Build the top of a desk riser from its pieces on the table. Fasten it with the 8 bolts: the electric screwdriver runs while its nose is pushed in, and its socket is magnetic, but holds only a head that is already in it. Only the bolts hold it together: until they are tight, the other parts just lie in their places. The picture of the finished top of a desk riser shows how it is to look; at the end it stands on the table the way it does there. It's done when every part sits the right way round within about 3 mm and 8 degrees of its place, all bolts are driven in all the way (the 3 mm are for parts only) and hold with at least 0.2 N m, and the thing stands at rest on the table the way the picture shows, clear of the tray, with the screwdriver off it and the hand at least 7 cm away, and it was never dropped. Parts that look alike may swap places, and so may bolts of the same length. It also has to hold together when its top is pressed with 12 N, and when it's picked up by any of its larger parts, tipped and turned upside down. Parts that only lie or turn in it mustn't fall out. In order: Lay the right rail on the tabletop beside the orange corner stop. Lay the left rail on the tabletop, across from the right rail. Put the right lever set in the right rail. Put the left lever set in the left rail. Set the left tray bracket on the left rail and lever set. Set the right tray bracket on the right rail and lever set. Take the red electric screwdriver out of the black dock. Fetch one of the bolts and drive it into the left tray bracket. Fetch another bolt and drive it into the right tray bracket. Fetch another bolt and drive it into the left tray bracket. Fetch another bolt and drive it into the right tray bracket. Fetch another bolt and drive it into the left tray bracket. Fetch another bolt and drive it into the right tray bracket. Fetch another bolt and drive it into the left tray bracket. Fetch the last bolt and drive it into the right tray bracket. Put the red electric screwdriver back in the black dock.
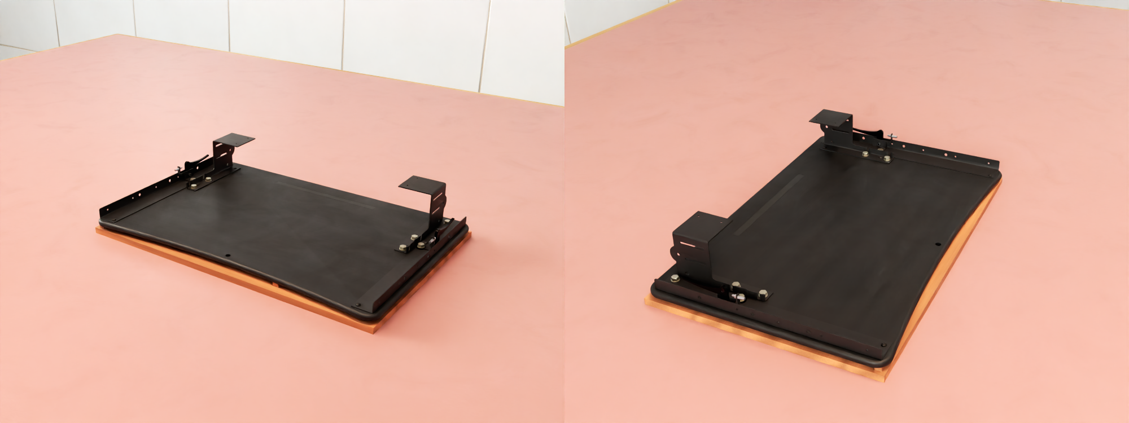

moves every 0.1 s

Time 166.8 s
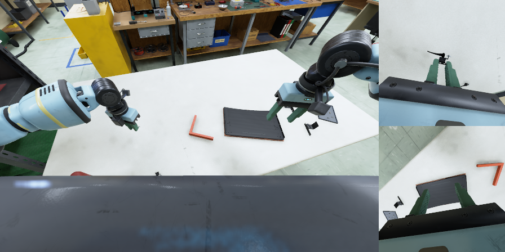C556 R579587316499600500401499511059e635523264 L437622330504600501596497471017e377559278 E500556

B509486500
B504494500
hold
hold
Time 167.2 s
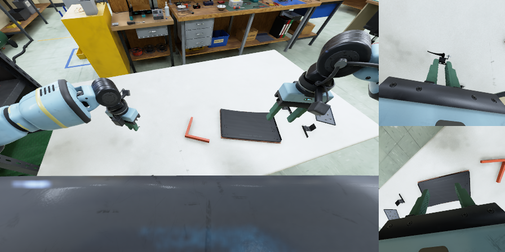C556 R579587317499600500401499511059e635523264 L437622330504600501596497471017e377559278 E500556

hold
hold
hold
hold
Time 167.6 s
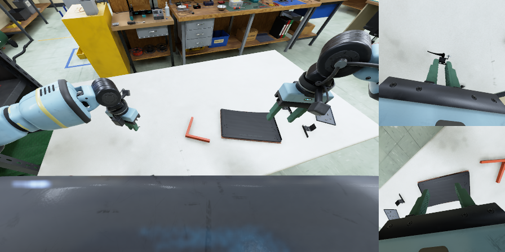C556 R579587316499600500401499511059e635523264 L437622330504600502596496471017e377559278 E500556

hold
hold
hold
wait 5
R497500500500500501500 L503499500501502499500
